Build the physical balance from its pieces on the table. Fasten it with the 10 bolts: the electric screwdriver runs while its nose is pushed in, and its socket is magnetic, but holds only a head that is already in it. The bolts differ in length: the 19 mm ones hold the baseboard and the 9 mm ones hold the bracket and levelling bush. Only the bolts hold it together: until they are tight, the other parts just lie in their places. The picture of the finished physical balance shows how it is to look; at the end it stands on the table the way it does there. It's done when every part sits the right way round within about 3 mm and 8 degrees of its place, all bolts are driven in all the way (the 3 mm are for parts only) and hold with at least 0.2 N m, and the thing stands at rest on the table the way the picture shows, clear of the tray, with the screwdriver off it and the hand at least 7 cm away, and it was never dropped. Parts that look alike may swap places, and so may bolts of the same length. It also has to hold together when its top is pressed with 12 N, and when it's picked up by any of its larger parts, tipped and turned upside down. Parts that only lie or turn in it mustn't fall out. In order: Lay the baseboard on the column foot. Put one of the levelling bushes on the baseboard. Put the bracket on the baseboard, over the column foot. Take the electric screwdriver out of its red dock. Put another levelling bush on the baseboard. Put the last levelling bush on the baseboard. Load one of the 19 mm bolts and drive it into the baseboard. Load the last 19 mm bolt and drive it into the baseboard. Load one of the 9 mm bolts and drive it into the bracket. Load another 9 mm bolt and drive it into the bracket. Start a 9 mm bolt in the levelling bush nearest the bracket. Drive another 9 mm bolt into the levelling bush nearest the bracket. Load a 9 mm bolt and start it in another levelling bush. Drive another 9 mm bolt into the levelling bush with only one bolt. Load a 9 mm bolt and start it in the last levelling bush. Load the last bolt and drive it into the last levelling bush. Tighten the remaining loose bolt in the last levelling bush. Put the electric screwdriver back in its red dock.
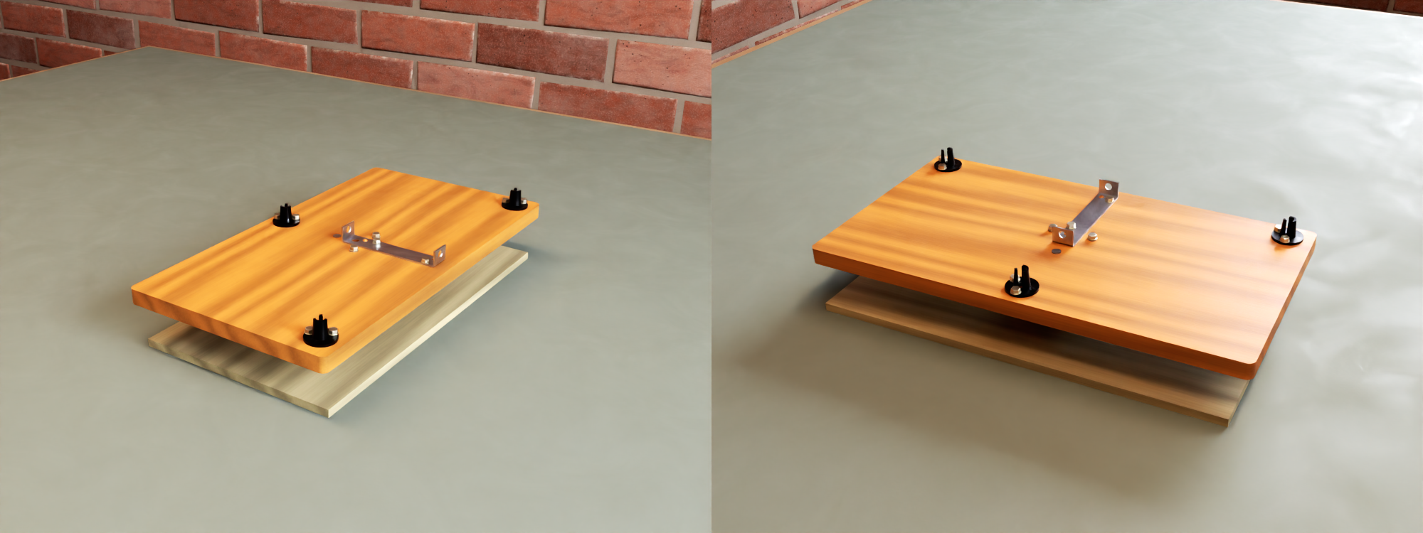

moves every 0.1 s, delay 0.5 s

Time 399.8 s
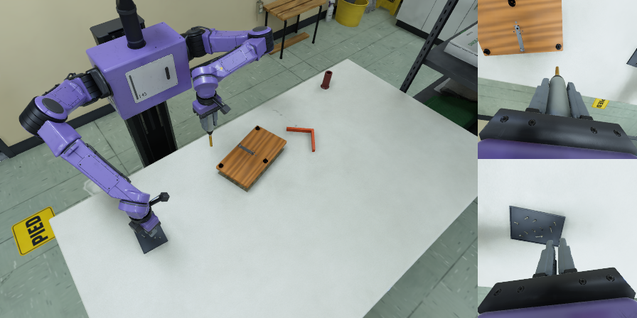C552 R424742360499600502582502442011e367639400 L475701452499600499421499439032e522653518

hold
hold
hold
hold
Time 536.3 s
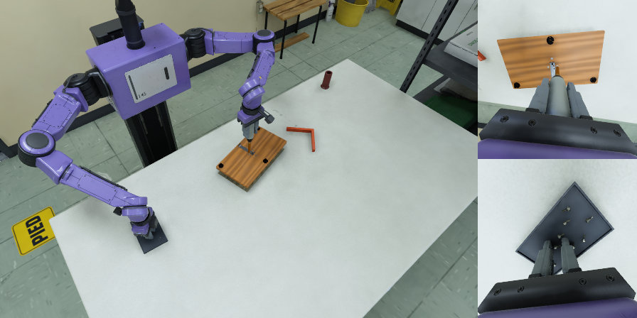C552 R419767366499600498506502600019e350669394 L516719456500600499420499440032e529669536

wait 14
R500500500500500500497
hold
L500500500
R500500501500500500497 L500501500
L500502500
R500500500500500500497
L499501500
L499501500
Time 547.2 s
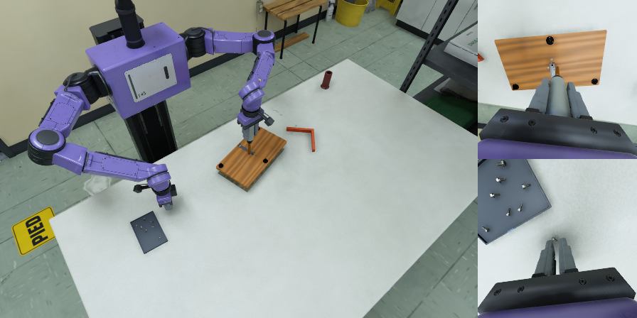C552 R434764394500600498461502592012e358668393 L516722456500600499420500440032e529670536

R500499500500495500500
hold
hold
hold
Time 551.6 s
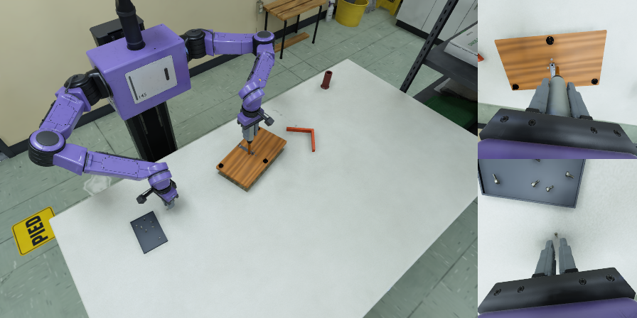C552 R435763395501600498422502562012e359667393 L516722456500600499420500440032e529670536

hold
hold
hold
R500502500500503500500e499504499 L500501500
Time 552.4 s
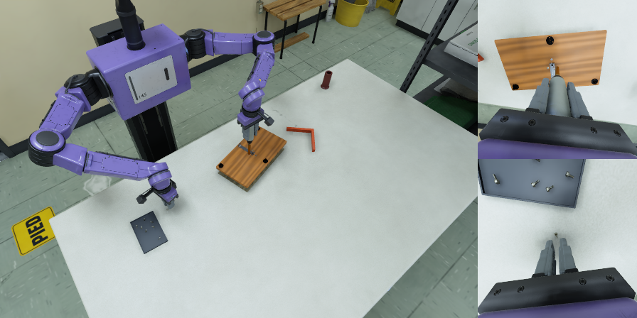C552 R435763395501600498422502562012e359667393 L516722456500600499420500440032e529670536

R501508500500509500500
R501509500
R501507500
R500505500 L500503499
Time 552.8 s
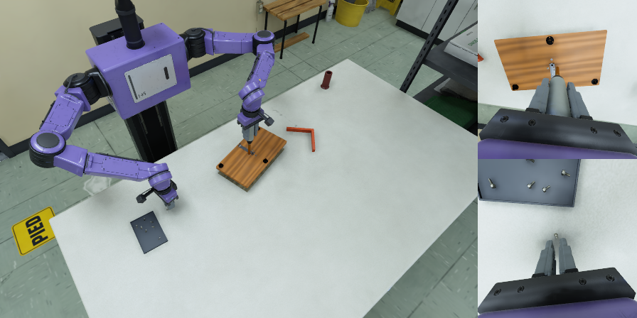C552 R435765395500600498428502569012e359669393 L516722456500600499420500440032e529670536

R500502500
R500501500 L500503500
hold
L500503500
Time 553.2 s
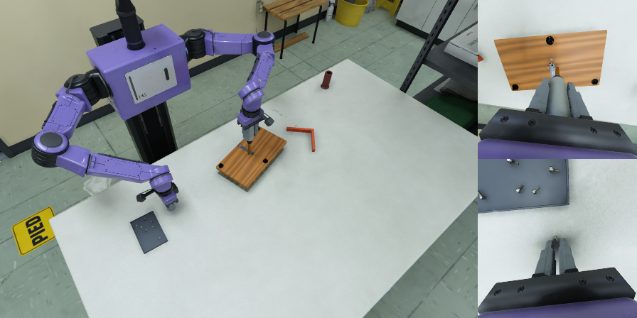C552 R435767395500600498438502578012e361669393 L516722456500600499420500440032e529671536

L500503500
hold
hold
hold
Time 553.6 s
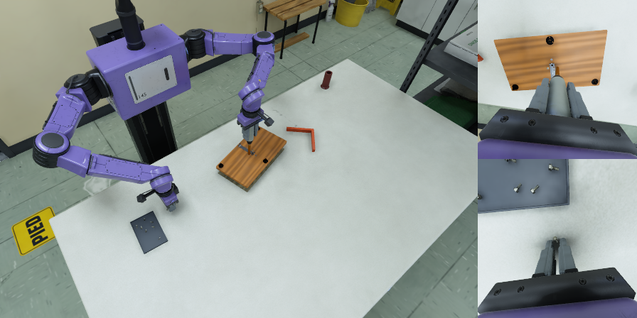C552 R435768395500600498438502578012e361669393 L516722456500600499420500440032e529671536

hold
hold
L500503499
hold
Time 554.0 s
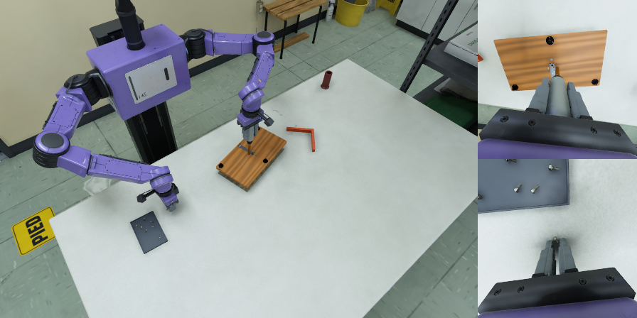C552 R435768395500600498438502578012e361669393 L516722456500600499420500440032e529671536

hold
hold
L500503500
hold
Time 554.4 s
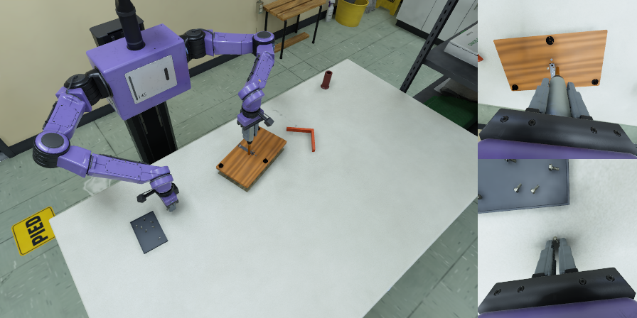C552 R435768395500600498438502578012e361669393 L516723456500600499420500440032e529671536

L501503500
hold
L501503501
L500503501
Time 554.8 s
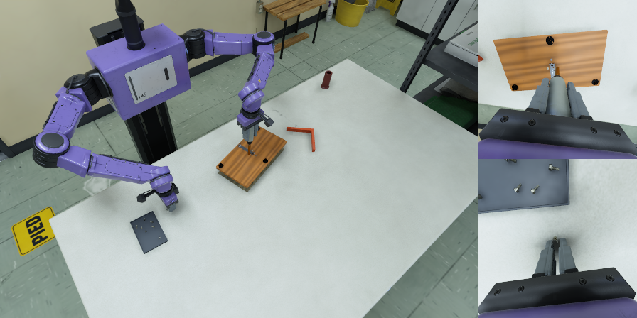C552 R435768395500600498438502578012e361669393 L516723456500600499420500440032e529671536

hold
L500503500
hold
hold
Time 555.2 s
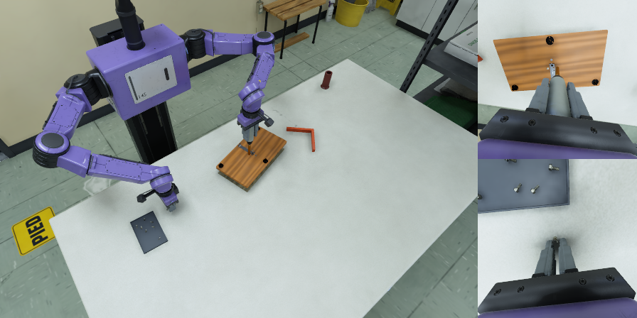C552 R435768395500600498438502578012e361669393 L516723456500600499420499440032e529671536

hold
L500503500
hold
L501503500
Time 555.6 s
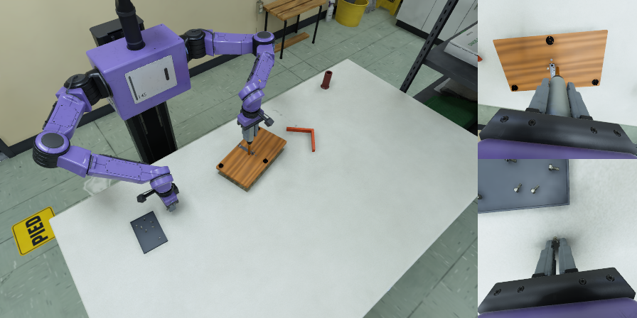C552 R435768395500600498438502578012e361669393 L516723456500600498420499440032e529671537

hold
L501503500
hold
hold
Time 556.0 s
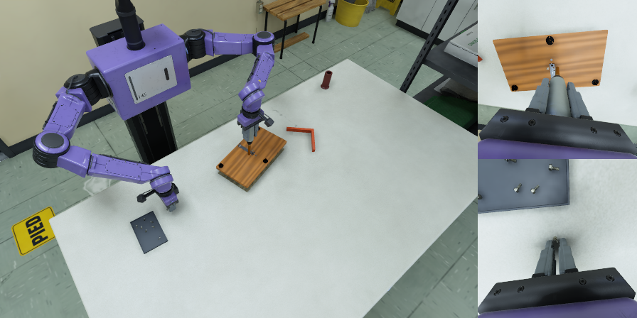C552 R435768395500600498438502578012e361669393 L516723456500600499420499440032e529671537

L500503499
L500503499500501500500
hold
hold
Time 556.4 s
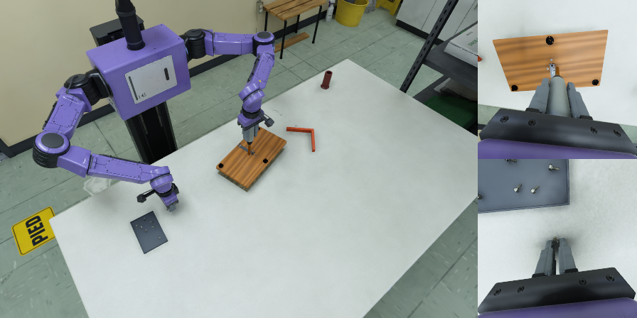C552 R435768395500600498438502578012e361669393 L516723456500600499420499440032e529671537

hold
hold
hold
hold
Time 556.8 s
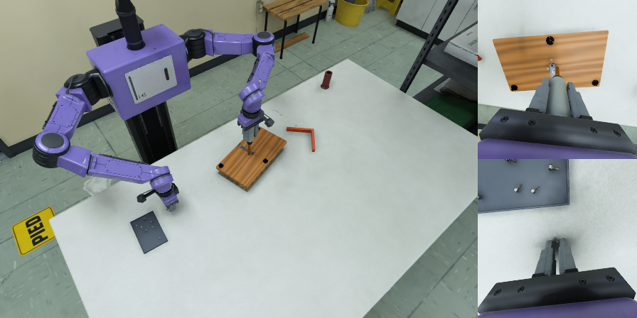C552 R435768395500600498438502578012e361669393 L516723456500600499420499440032e529671536

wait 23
R500501499 L500502500500499500500
L500501500500496500500
R500501498500500500497 L500499500500495500500
L500495500
R500501499500500500497 L500492500
L499487499
L499486499
L499490499
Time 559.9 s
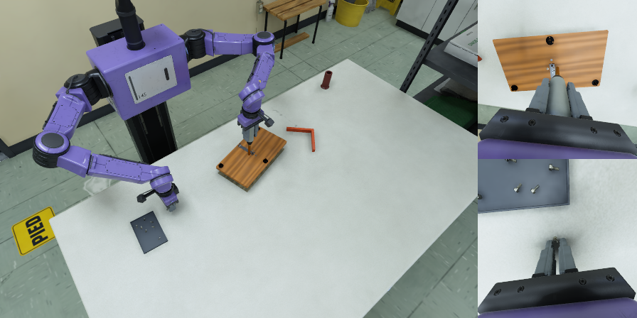C552 R435768395500600498438502578012e361669393 L516723456500600499421499438032e529671537

L500495500
hold
L500498500
hold
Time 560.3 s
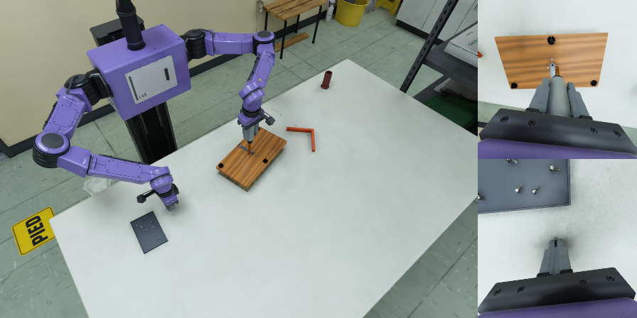C552 R435768395500600498438502578003e361669393 L516721456500600499423499437032e529669537

hold
hold
hold
hold
